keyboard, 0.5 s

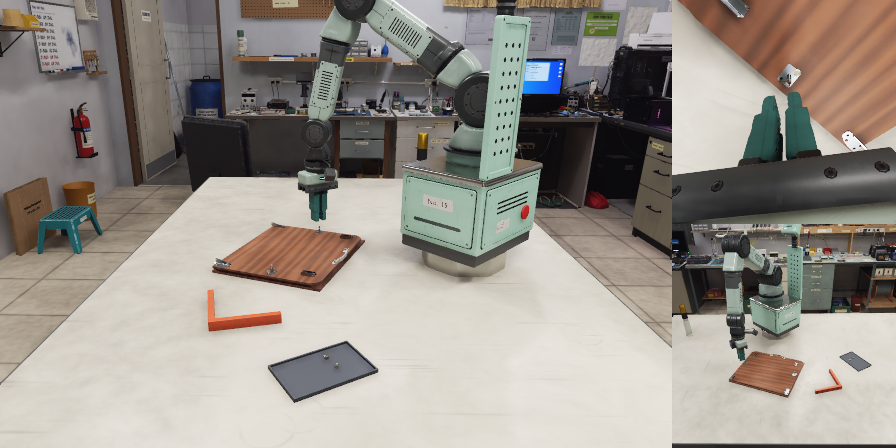R -44 428 1300, 1 100 0, -84 1 -54, 10. Camera 487, 0 33 94, 100 -1 0

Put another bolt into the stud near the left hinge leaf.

> a7 f3 s5 i1 q16 j1
